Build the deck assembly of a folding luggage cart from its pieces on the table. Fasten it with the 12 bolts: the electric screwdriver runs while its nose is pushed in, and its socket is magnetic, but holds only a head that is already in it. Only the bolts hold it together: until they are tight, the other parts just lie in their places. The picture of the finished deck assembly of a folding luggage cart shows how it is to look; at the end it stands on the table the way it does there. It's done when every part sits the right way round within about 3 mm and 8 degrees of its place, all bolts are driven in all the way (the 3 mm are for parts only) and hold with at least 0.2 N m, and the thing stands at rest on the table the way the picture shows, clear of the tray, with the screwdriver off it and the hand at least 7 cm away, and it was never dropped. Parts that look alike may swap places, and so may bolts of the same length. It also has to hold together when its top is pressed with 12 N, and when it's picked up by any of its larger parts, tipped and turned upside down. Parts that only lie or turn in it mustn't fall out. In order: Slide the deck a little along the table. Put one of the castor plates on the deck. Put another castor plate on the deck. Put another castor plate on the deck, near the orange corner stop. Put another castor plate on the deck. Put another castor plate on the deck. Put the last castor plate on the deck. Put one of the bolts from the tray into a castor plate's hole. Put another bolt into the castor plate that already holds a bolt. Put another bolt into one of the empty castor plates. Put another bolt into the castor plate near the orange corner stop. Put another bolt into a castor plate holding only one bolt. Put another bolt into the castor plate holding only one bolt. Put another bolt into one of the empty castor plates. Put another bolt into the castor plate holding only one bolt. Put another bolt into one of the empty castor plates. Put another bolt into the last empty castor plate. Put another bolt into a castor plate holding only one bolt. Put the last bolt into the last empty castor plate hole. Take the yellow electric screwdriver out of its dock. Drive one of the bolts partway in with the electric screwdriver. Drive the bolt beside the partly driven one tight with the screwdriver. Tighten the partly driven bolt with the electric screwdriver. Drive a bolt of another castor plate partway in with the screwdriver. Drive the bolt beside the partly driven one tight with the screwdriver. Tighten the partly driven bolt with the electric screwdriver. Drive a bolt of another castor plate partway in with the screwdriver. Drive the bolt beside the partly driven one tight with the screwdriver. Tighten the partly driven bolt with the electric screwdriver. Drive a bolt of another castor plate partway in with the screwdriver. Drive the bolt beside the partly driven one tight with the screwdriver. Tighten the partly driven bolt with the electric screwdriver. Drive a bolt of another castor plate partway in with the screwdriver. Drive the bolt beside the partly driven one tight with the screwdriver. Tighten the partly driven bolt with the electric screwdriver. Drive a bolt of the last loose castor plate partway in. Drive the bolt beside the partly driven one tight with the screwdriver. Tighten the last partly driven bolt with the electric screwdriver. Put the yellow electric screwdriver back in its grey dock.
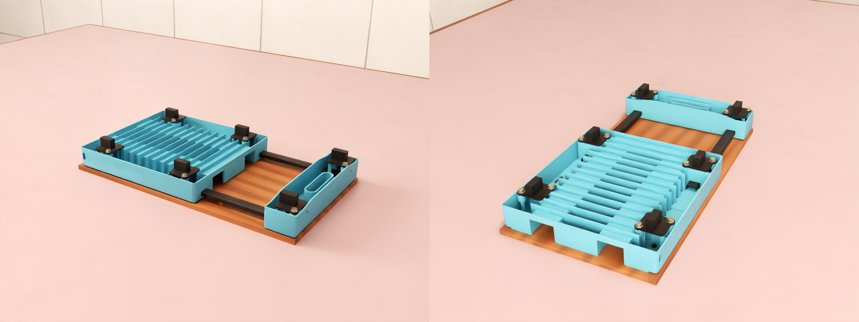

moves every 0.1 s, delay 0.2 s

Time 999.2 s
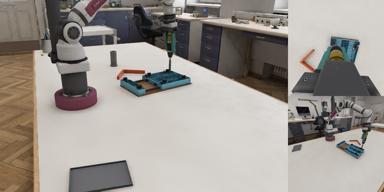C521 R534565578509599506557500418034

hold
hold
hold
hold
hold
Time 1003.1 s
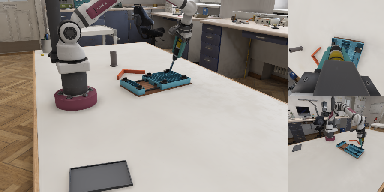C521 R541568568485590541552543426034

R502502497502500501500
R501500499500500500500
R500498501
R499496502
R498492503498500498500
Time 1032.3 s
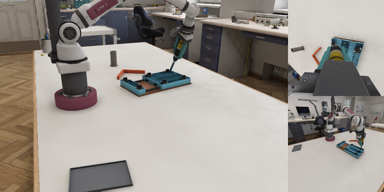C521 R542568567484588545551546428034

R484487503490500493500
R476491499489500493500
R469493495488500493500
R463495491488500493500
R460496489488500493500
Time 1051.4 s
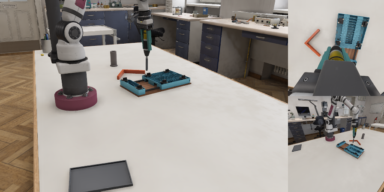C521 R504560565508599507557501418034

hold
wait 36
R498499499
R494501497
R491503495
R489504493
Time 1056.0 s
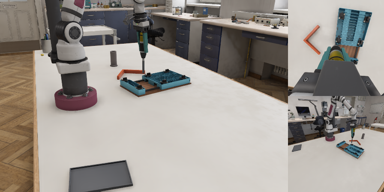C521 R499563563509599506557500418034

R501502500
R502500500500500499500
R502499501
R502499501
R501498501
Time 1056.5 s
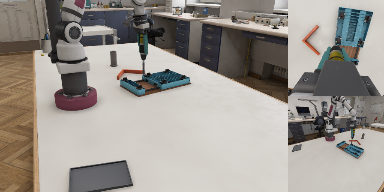C521 R500565563509599506557500418034

R501497500
R501496500
R502495501
R504497501
R504499501
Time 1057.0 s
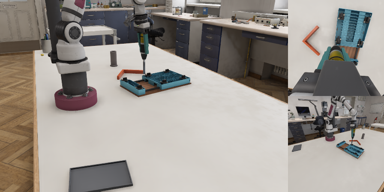C521 R500564563509599506557500418034

R502502501
R501503500
R500502500
R500501500
R501502501
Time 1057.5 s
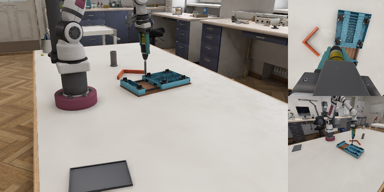C521 R502564563509599507557500418034

R502502501
R503502501
R503502501499500500500
R504503502498500501500
R505503502497500503500
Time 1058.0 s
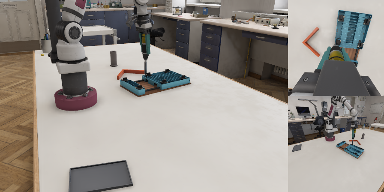C521 R502565564508599507557501418034

R508504504495500506500
R510504505494500508500
R510504505493500508500
R508505504494500506500
R504506501496500503500
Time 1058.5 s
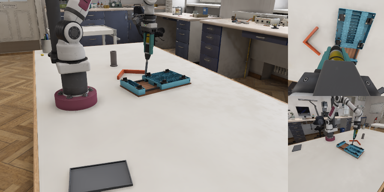C521 R505565566498600500557501418034

hold
R501501499
R502499499
hold
hold
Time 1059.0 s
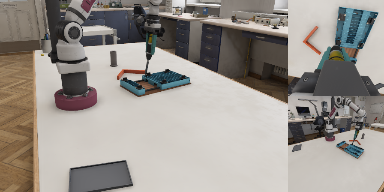C521 R507566567491599495557501418034

hold
hold
hold
hold
R500501499500500498500
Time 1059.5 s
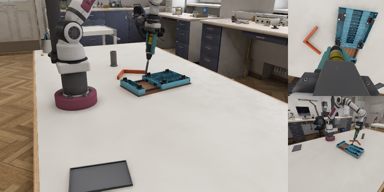C521 R507565567490599495557502418034

R499501498500500497500
R497501497501500496500
R495501496502499494500
R493500495503499493500
R492500494504500493500
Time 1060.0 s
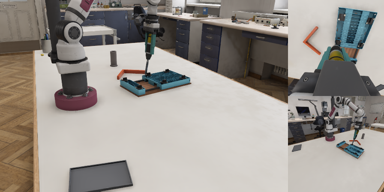C521 R506565566494600498557501418034

R492501494504500493500
R492501494504500493500
R493501495502500495500
R496501497
R498502499499500500500
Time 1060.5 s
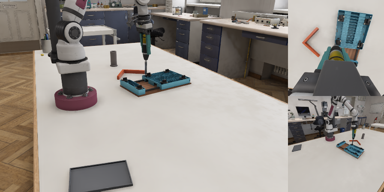C521 R502565564509599507557500418034

R499503500
R500503500
R500504500
R500504499
hold
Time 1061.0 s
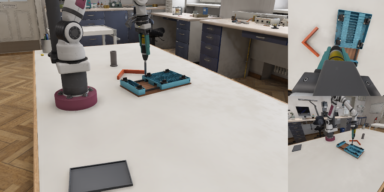C521 R502565564510599506557499418034

R500503499
hold
hold
R500503500
hold
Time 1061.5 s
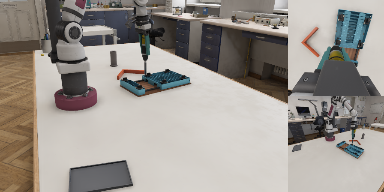C521 R502566564509599506557500418034

hold
hold
hold
R500503500
hold
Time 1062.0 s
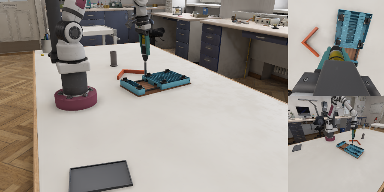C521 R502566564509599506557500418034

hold
hold
hold
hold
hold
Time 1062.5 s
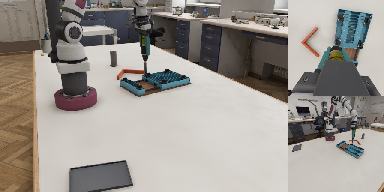C521 R502566564509599506557500418034

hold
R499503499
hold
R500503500
R500503500
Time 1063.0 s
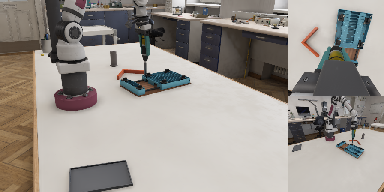C521 R502566563510599506557500418034

hold
hold
R500503500
hold
hold
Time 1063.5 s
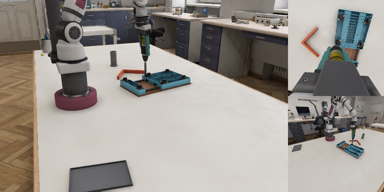C521 R502566564510599506557500418034

hold
hold
hold
hold
hold
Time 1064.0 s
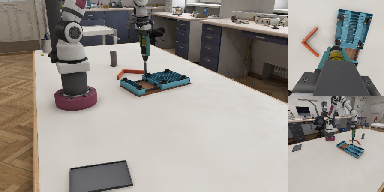C521 R502567564509599506557500418034

hold
hold
hold
R500503499
R500504499
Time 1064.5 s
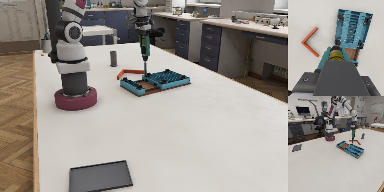C521 R502566564509599506557500418034

R500504500
R499504500
hold
hold
hold
